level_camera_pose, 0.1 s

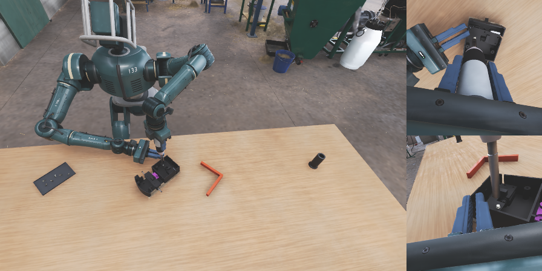R -157 796 548, 98 20 -9, -9 0 -100, 7. L -144 661 513, 0 100 1, 72 1 -69, 37. Base. Camera 863, 5 75 65, 100 -6 0
R461699387598520491491500400007 L464665378500600501572501431037 B500500500

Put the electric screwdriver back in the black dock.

R460700387597521491491500400009 L464665378499600500582501442001
